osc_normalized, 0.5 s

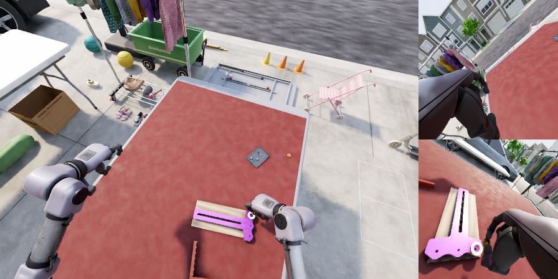R 358 -197 826, -5 5 -100, 68 73 0, 3, tips 15 34 108, 22 59 109, 5 44 67, -12 41 60, -27 39 54. L 509 361 1027, 26 0 -97, -91 34 -24, 26, tips 15 -18 108, 23 -75 110, 5 -43 74, -11 -40 66, -27 -37 60. Base. Head 0 58. Camera 229 0 1627, 53 0 -85, 0 -100 0

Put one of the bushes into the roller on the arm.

[-0.016, 0.019, -0.076, 0.149, 0.154, 0.001, 1.00, 0.000, 0.000, 0.000, 0.000, 0.000, 0.000, 0.000, 0.000, 0.000, 0.000, 0.000, 0.000, 0.000, 0.000, 0.000, 0.000, 0.000, 0.000, 0.000, 0.000, 0.000, 0.45, 0.000, 0.000, 0.000, 0.000, 0.000, 0.000, 0.000, 0.000, 0.000, 0.000, 0.000, 0.000, 0.000, 0.000, 0.000, 0.000, 0.000, 0.000, 0.000, 0.000]
